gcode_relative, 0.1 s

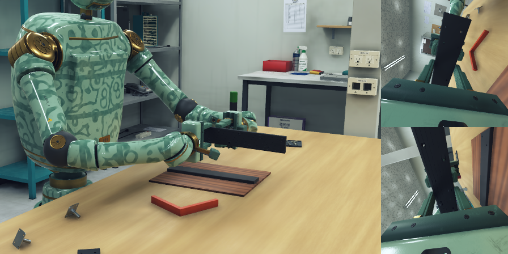R 528 -11 169, -1 100 -1, 0 -1 -100, 47. L 559 7 168, 1 -100 1, -2 -1 -100, 47. Base. Camera 1169 -1409 502, -44 88 -20, 89 45 2

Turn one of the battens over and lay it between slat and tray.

T1 G91 G1 X0.3 Y0.1 Z0.0 A0.2 B0.1 C0.1 S80.3
T2 G91 G1 X0.0 Y0.0 Z0.0 A0.0 B0.0 C0.0 S37.3
